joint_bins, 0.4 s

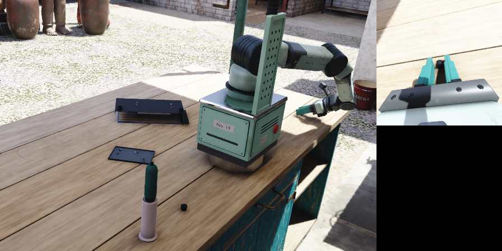R joints 118 91 20 49 35 73 46, -11 -604 781, 87 0 -49, 0 -100 0, 26. Camera -594 1245 1478, 50 -77 -40, -82 -57 8

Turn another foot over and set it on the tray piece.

123 112 121 150 125 105 128 70
